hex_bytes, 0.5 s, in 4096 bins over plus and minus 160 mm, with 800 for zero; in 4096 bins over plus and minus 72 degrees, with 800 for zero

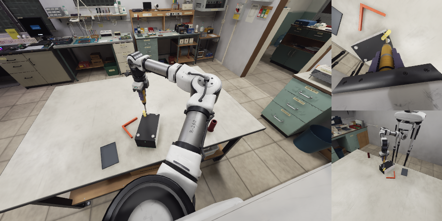R -140 449 544, 1 100 0, 24 0 97, 30. Base. Head -17 47. Camera 712, 0 73 69, 100 0 0

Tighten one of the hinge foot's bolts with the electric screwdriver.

88A801820800800800FE5800800800800800
